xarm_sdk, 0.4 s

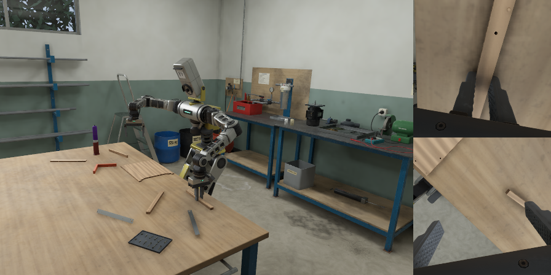R 399 -260 181, 0 0 -100, 88 -47 0, 110. L 386 554 15, 0 0 -100, 100 -3 0, 18. Base. Camera 1198 1711 708, -57 -78 -25, -81 59 3
right.set_servo_cartesian([399.4, -260.3, 181.3, -179.9, 0.2, 62.2])
right.set_gripper_position(850)
left.set_servo_cartesian([386.1, 553.9, 15.2, -180.0, 0.0, 88.3])
left.set_gripper_position(139)
base.move(0.0, 0.0, 0.0)

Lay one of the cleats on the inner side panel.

left.set_servo_cartesian([386.1, 553.9, 19.2, -180.1, 0.0, 88.2])
left.set_gripper_position(77)
